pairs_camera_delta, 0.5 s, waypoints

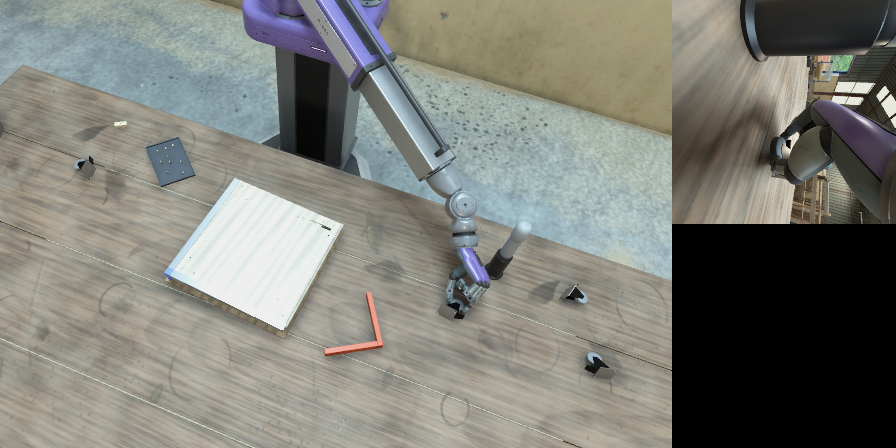R 290 187 1191, -48 85 22, 77 53 -36, 8, tips 15 28 121, 16 70 123, 6 33 80, -9 30 72, -16 31 63. Base. Camera 1107, 5 -53 -85

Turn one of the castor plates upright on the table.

position x=+1 y=-16 z=-27 rotation rx=+1.4 ry=+2.6 rz=+0.2 grip=-8 thumb thumb_x=+2 thumb_y=+21 thumb_z=-8 index index_x=+3 index_y=-22 index_z=-5 middle middle_x=+0 middle_y=-1 middle_z=-8 ring ring_x=+0 ring_y=-2 ring_z=-7 little little_x=+1 little_y=+0 little_z=-4
